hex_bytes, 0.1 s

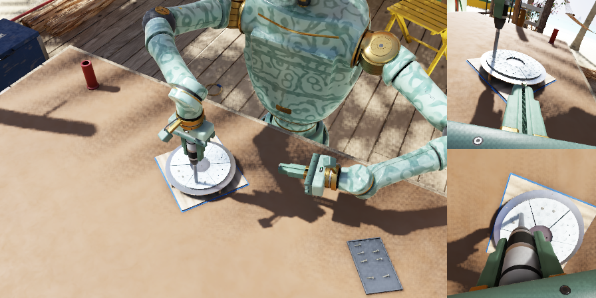R -81 805 701, 0 100 0, -86 1 50, 33. L 167 861 691, -92 18 36, 36 -4 93, 2. Base. Camera 976, 0 75 66, 100 0 0

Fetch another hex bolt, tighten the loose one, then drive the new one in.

800800800800800800CB381A82C8447F586481AF8C800800800
